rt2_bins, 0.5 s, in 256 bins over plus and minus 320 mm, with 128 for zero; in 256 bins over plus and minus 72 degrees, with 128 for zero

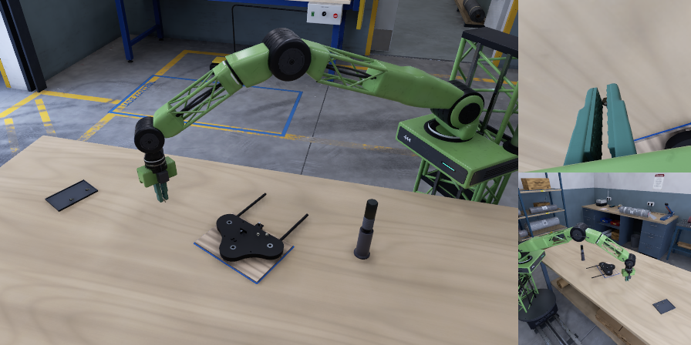R 1101 -165 53, -2 8 -100, -97 -25 0, 8. Base. Camera 1259 914 923, -34 -73 -59, -91 42 0

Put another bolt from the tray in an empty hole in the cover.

0 112 156 128 114 125 107 254 128 128 128
